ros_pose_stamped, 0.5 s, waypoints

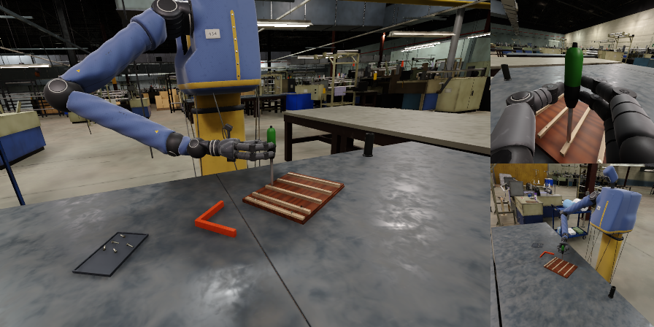R 627 11 169, 49 87 0, 87 -49 -1, 23, tips 0 -23 176, 15 22 178, -15 22 178. Base. Camera 1343 -292 374, -91 27 -31, 30 95 -6
pose: {position: {x: 0.6271, y: 0.0114, z: 0.1688}, orientation: {x: -0.612, y: -0.355, z: -0.609, w: 0.359}}
gripper: {position: 0.0228}
thumb: {thumb_x: 0.0000, thumb_y: -0.0233, thumb_z: 0.1764}
index: {index_x: 0.0152, index_y: 0.0220, index_z: 0.1777}
middle: {middle_x: -0.0152, middle_y: 0.0219, middle_z: 0.1776}
base: {forward: 0.0000, left: 0.0000, turn_left: 0.000}

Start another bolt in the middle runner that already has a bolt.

pose: {position: {x: 0.6289, y: 0.0059, z: 0.1905}, orientation: {x: -0.614, y: -0.354, z: -0.607, w: 0.360}}
gripper: {position: 0.0079}
thumb: {thumb_x: 0.0000, thumb_y: 0.0011, thumb_z: 0.1660}
index: {index_x: 0.0152, index_y: 0.0030, index_z: 0.1707}
middle: {middle_x: -0.0152, middle_y: 0.0010, middle_z: 0.1687}
